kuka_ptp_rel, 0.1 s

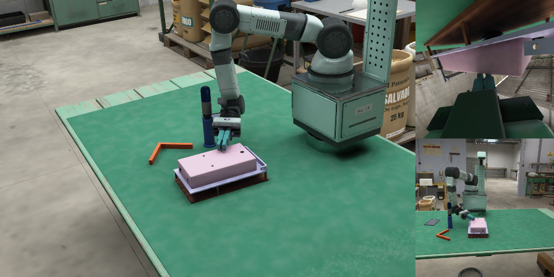R joints 31 69 -1 119 101 80 -9, 435 -46 101, 64 74 -21, -76 65 -1, 6. Camera 1069 1182 854, -38 -80 -46, -88 46 -8

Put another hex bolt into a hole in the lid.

PTP_REL {A1 0.01, A2 0.17, A3 0.01, A4 -0.13, A5 0.00, A6 0.00, A7 -0.04}
GRIP(0.0)
